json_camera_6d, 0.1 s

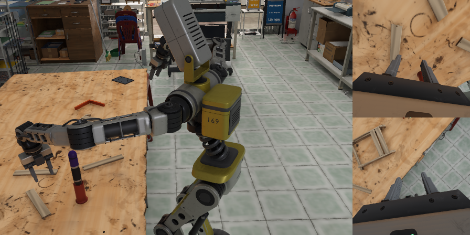R -117 -223 1735, -34 70 63, 54 -41 74, 52. L -529 229 1300, 9 85 51, 78 -38 50, 52. Base. Camera 1664, -2 -88 -47
{"right": {"position": [-0.117, -0.223, 1.735], "rotation": [-0.772, -0.591, 0.234, 0.536, -0.409, 0.739], "gripper": 0.052}, "left": {"position": [-0.529, 0.229, 1.300], "rotation": [-0.624, -0.353, 0.697, 0.776, -0.381, 0.502], "gripper": 0.052}, "base": [0.000, 0.000, 0.000]}

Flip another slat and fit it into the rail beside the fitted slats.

{"right": {"position": [-0.117, -0.223, 1.735], "rotation": [-0.772, -0.591, 0.233, 0.536, -0.409, 0.738], "gripper": 0.052}, "left": {"position": [-0.539, 0.258, 1.275], "rotation": [-0.638, -0.349, 0.687, 0.769, -0.345, 0.539], "gripper": 0.052}, "base": [0.000, 0.000, 0.000]}
